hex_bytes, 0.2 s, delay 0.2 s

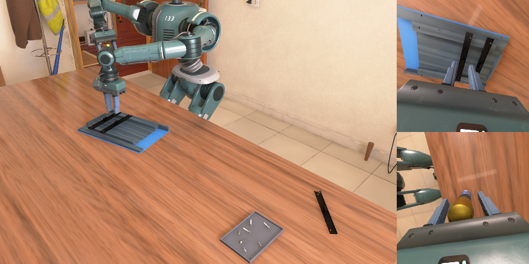R -435 480 1582, 23 94 -25, -73 0 -68, 68. L -322 553 1134, -1 100 0, -87 -1 49, 27. Base. Camera 647, 1 50 87, 100 -2 0

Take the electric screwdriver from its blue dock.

800800800800800800C3C800800800800800800C17800800800
